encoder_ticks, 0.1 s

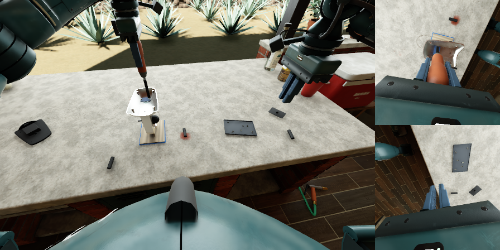R joints 97 59 -77 104 -81 108 -46, 432 -290 288, 0 0 -100, 100 5 0, 9. L joints 104 15 -84 48 -85 106 -50, 594 143 327, 0 -2 -100, -99 -10 0, 34. Torso joints 357. Base. Camera 109 -2 525, 68 -2 -73, -3 -100 0
3156,2718,1177,3231,1127,3277,1526,9,3234,2221,1094,2594,1077,3251,1483,34,357,0,0,2048

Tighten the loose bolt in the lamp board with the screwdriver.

3156,2719,1177,3231,1127,3277,1527,9,3233,2222,1094,2596,1077,3250,1484,0,357,0,0,2048
